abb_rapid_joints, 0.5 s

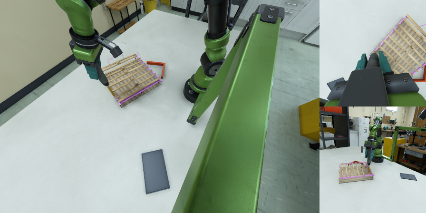R joints -33 17 7 92 -23 62 -3, 387 289 223, 27 15 -95, 47 -88 0, 34. Camera 12 444 528, 23 -41 -88, -87 -49 0
MoveAbsJ [-32.6,16.7,6.8,92.4,-23.2,62.4,-2.9], vmax, fine, tool0;
g_MoveTo 34.3;

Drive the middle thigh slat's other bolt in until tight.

MoveAbsJ [-32.6,16.7,6.8,92.6,-23.1,62.1,-2.8], vmax, fine, tool0;
g_MoveTo 0.0;
